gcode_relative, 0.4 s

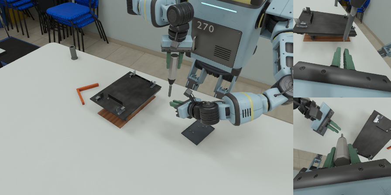R 461 1 346, 0 0 -100, 64 -77 0, 33. L 468 32 155, -22 -87 -45, -97 25 0, 10. Base. Camera 1107 371 826, -59 -46 -67, -63 77 3

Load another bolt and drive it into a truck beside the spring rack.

T1 G91 G1 X0.4 Y0.0 Z-0.4 A-0.2 B-0.5 C-24.0 S1.0
T2 G91 G1 X3.0 Y8.4 Z1.7 A0.0 B0.0 C0.0 S9.8
